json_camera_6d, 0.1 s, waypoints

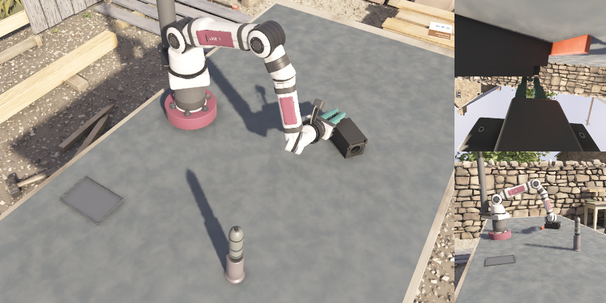R 339 -115 1205, 65 -36 66, -74 -49 46, 13. Camera 880, 0 -68 -73
{"arm": {"position": [0.339, -0.115, 1.205], "rotation": [-0.155, 0.794, 0.588, -0.740, -0.487, 0.464], "gripper": 0.013}}

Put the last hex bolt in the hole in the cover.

{"arm": {"position": [0.338, -0.114, 1.206], "rotation": [-0.160, 0.801, 0.577, -0.739, -0.485, 0.468], "gripper": 0.000}}
